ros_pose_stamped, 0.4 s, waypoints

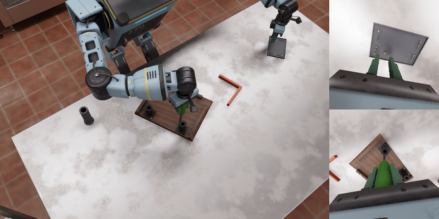R 570 -120 935, 0 1 -100, -1 -100 -1, 33. L 455 617 795, 0 0 -100, 62 -78 0, 26. Base. Camera 986 -524 1961, -39 29 -88, 59 81 1
right_pose: {position: {x: 0.5696, y: -0.1203, z: 0.9346}, orientation: {x: -1.000, y: 0.005, z: 0.001, w: 0.003}}
right_gripper: {position: 0.0332}
left_pose: {position: {x: 0.4554, y: 0.6175, z: 0.7953}, orientation: {x: -0.945, y: -0.328, z: 0.001, w: 0.000}}
left_gripper: {position: 0.0260}
base: {forward: 0.0000, left: 0.0000, turn_left: 0.000}

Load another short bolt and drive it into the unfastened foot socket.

right_pose: {position: {x: 0.5698, y: -0.1203, z: 0.9276}, orientation: {x: -1.000, y: 0.005, z: 0.002, w: 0.002}}
right_gripper: {position: 0.0000}
left_pose: {position: {x: 0.4554, y: 0.6175, z: 0.7952}, orientation: {x: -0.945, y: -0.328, z: 0.001, w: 0.000}}
base: {forward: -0.0002, left: 0.0001, turn_left: 0.000}
